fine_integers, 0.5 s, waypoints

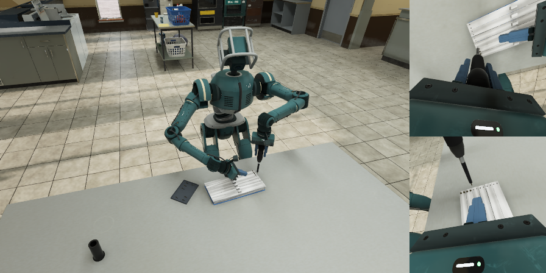R 498 -96 85, 0 85 -53, 100 0 0, 0. L 482 -9 191, 0 0 -100, -50 -87 0, 35. Base. Camera 1366 -572 999, -79 23 -57, 28 96 0
49834,-9620,8452,-15999,-16082,-8966,0,48238,-857,19125,-30305,8149,6,3463,0,0,0

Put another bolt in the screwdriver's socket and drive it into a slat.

49740,-11802,5700,-18610,-18639,-6036,32,48280,-836,18966,-30310,8148,38,0,-12,-22,2
